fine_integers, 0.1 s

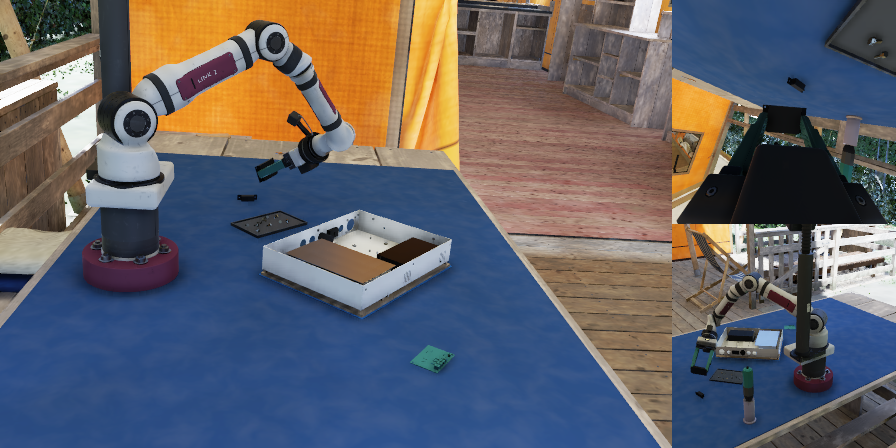R 238 413 94, -62 60 -51, -60 -78 -18, 48. Camera 282 -1167 557, 7 93 -35, 100 -5 8
23782,41296,9427,-22983,6587,11998,4807

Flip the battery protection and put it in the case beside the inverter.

27936,38569,10208,-23693,7014,9511,4249
